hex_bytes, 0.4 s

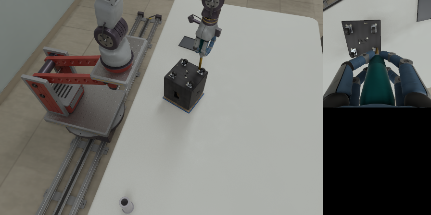R 177 706 744, -1 100 1, 59 -1 81, 9, tips 20 -12 145, 18 13 146, -18 6 143, -18 -6 143. Base. Camera 1001, 0 84 54, 100 0 0

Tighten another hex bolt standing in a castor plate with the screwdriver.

81D80C802800800800FED800800800800800800800800800800800800800800800
